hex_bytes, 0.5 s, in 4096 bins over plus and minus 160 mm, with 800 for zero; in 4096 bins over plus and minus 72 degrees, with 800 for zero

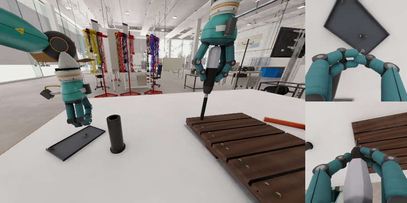R 173 34 319, -3 100 2, 100 3 8, 19, tips 0 -18 144, 12 16 146, -12 20 146. L -226 190 304, 9 100 1, -21 1 98, 0, tips 0 4 129, 12 -4 130, -12 -2 130. Base. Head -4 20. Camera 257, 0 34 94, 100 0 0

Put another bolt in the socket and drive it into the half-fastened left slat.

62B45A7A9A0D8107B8F7F8008008008008008008007F37FF71E5986FF768688DC0FFF800800800800800800800800800800800800800800
